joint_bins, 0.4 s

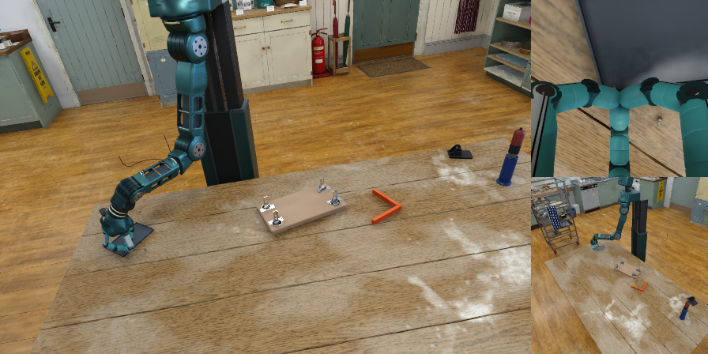R joints 30 10 84 -28 -58 -138, 433 -255 18, 5 -7 -100, -43 90 -8, 1, tips 0 -8 136, 8 4 136, -8 4 136. Torso joints 715. Base. Camera 1237 426 870, -81 -16 -56, -12 99 -11

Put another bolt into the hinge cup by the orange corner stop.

170 182 64 173 107 84 0 128 128 128 129 128 129 127 129 129 128 128 128 128
